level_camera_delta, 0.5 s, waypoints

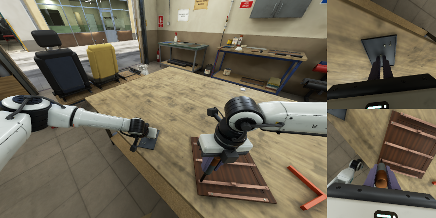R 169 415 182, 0 100 1, 100 0 5, 30. L -84 555 427, 10 86 49, -98 0 20, 9. Base. Camera 1334, 0 62 78, 100 0 0

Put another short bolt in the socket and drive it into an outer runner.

R500506499499500500470 L500498502487500503501 B500500500
